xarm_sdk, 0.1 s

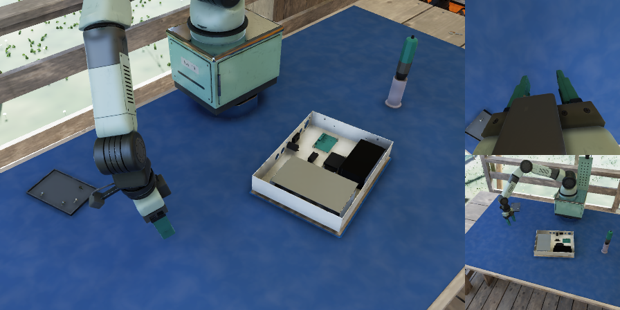R 311 -459 70, 6 23 -97, 97 -26 0, 56. Camera 876 -760 830, -55 49 -68, 67 74 0
arm.set_servo_cartesian([310.8, -459.4, 69.6, -179.9, -13.5, 75.0])
arm.set_gripper_position(508)

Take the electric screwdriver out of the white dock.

arm.set_servo_cartesian([352.9, -420.2, 75.0, -179.9, -15.7, 74.1])
